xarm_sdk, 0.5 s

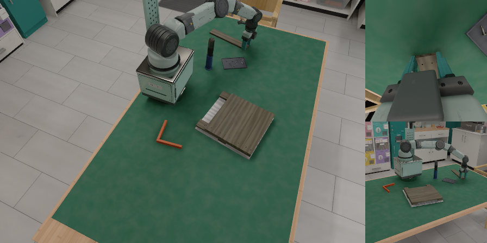R 301 554 18, -1 0 -100, -26 -97 0, 51. Camera 463 -848 1108, -23 51 -83, 91 41 0
arm.set_servo_cartesian([301.2, 553.8, 18.2, 179.9, 0.3, -14.8])
arm.set_gripper_position(463)

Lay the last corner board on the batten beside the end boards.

arm.set_servo_cartesian([301.2, 553.8, 17.7, 180.0, 0.3, -14.8])
arm.set_gripper_position(598)
